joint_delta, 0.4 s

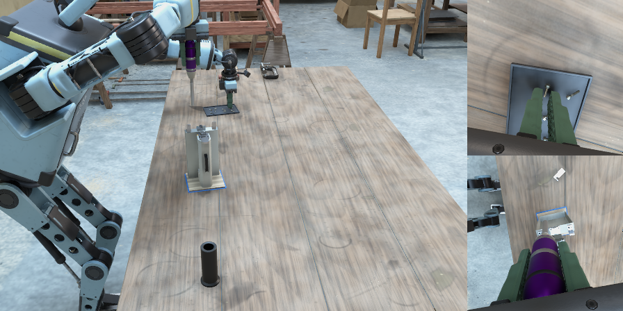R joints 142 11 -88 85 -65 99 -23, 452 4 392, -1 0 -100, 99 17 -1, 32. L joints 94 49 -78 47 -97 77 5, 584 523 24, 0 0 -100, 14 -99 0, 8. Torso joints 419. Base. Camera 533 -1383 831, 3 87 -49, 100 -4 -1

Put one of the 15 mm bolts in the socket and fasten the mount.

R501502501503499498502468 L491492500487501489494501 B500500500
